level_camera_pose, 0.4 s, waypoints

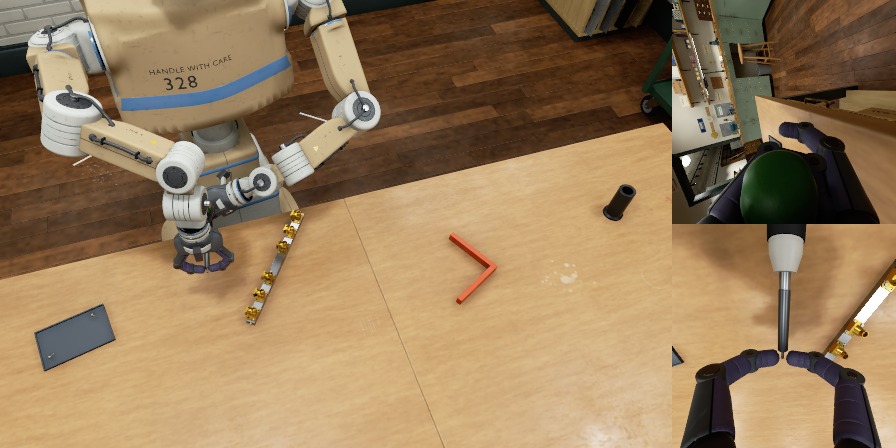R -262 1037 628, 0 100 1, 99 0 15, 7, tips 0 -13 130, 0 10 130. L -356 1064 785, -89 43 -14, 42 90 6, 0, tips 0 2 139, 0 18 63. Base. Camera 1131, 1 81 59, 100 -1 0
R435759407500600501599500515007t500500500i500500500 L411766446411543486542590506000t500500500i500500500 B500500500

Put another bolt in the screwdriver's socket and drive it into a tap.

R435759407500600501599500515022t500493500i500509500 L411766446411543486543590505000t500495499i497471458
